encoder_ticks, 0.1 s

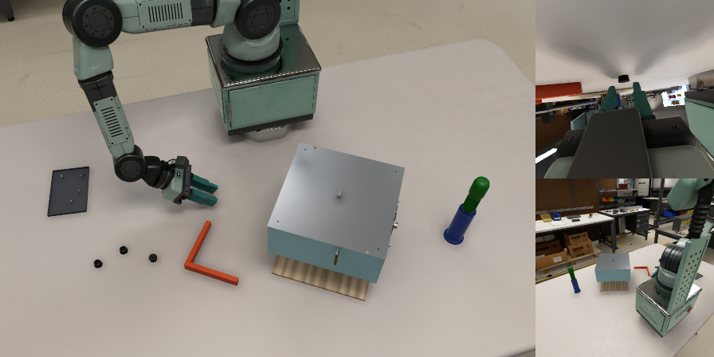R joints 79 72 24 109 13 45 28, 257 -207 32, 19 78 -60, -97 23 -1, 30. Camera 1046 -285 1085, -60 17 -78, 27 96 0
2950,2862,2321,3286,2200,2561,2365,30

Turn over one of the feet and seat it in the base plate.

2956,2896,2321,3251,2201,2603,2357,27
